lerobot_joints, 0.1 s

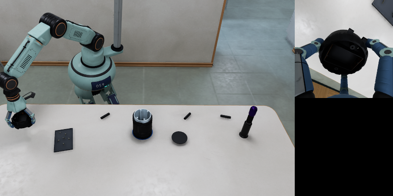R joints 63 41 77 11 57 -52, 250 -537 115, 0 -1 -100, 96 -28 0, 98, tips 0 -58 147, 49 29 147, -48 29 147. Torso joints 205. Base. Camera 1385 -507 1109, -62 41 -66, 54 84 1
{"j1.pos": 63.4, "j2.pos": 41.2, "j3.pos": 76.9, "j4.pos": 10.8, "j5.pos": 57.3, "j6.pos": -52.3, "grip.pos": 69, "thumb_x.pos": 0.0, "thumb_y.pos": -58.2, "thumb_z.pos": 146.8, "index_x.pos": 48.5, "index_y.pos": 28.8, "index_z.pos": 146.8, "middle_x.pos": -48.5, "middle_y.pos": 29.2, "middle_z.pos": 146.9, "t1.pos": 205.0, "forward.pos": 0.0, "left.pos": 0.0, "turn_left.pos": 0.0}

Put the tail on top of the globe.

{"j1.pos": 63.0, "j2.pos": 38.6, "j3.pos": 78.9, "j4.pos": 11.1, "j5.pos": 58.1, "j6.pos": -36.4, "grip.pos": 58, "thumb_x.pos": 0.0, "thumb_y.pos": -43.1, "thumb_z.pos": 146.5, "index_x.pos": 28.1, "index_y.pos": 18.0, "index_z.pos": 144.8, "middle_x.pos": -27.7, "middle_y.pos": 18.7, "middle_z.pos": 144.9, "t1.pos": 205.0, "forward.pos": 0.0, "left.pos": 0.0, "turn_left.pos": 0.0}
